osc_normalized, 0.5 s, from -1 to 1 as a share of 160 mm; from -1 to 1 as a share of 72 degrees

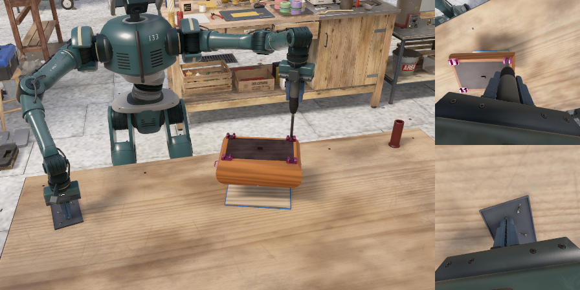R 559 -308 15, 0 -1 -100, 16 -99 1, 2. L 523 499 355, 0 0 -100, 54 84 0, 32. Base. Camera 1783 12 994, -84 15 -53, 19 98 -3

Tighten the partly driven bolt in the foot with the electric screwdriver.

[0.000, 0.000, 0.000, 0.000, 0.000, 0.000, 1.00, -0.004, 0.002, -0.020, 0.000, 0.000, 0.000, 1.00, 0.000, 0.000, 0.000]
